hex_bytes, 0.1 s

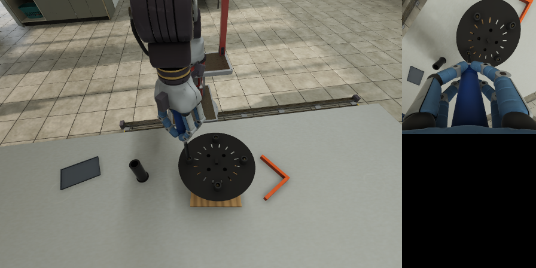R -54 344 287, -1 100 -2, 84 0 -54, 3, tips 19 -9 146, 18 11 146, -18 10 145, -18 -9 146. Base. Camera 672, -2 78 62, 100 3 0

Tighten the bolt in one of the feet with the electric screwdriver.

80A7FF803800800800FFF800800800800800800800800800800800800800800800
